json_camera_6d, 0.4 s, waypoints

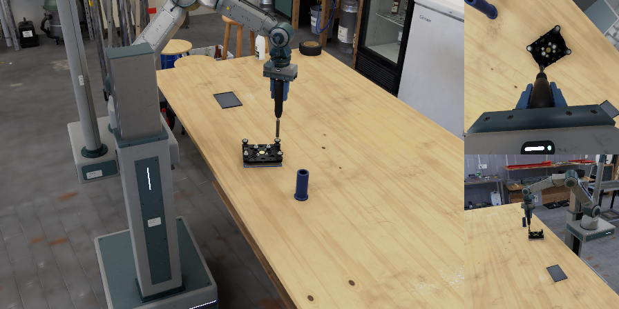R 168 -209 1750, 1 85 53, -90 -23 38, 35. Base. Camera 1006, -1 -84 -54
{"arm": {"position": [0.168, -0.209, 1.750], "rotation": [-0.443, 0.484, -0.755, -0.896, -0.226, 0.381], "gripper": 0.035}, "base": [0.000, 0.000, 0.000]}

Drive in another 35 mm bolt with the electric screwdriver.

{"arm": {"position": [0.169, -0.211, 1.754], "rotation": [-0.443, 0.485, -0.754, -0.896, -0.227, 0.381], "gripper": 0.025}, "base": [0.000, 0.000, 0.000]}
